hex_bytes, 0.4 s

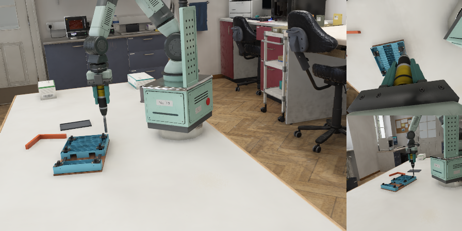R -314 395 1521, 0 100 0, 100 0 6, 34. Camera 1347, -2 30 95, 100 6 0

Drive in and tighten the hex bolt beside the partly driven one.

7528C785594299F800FEB
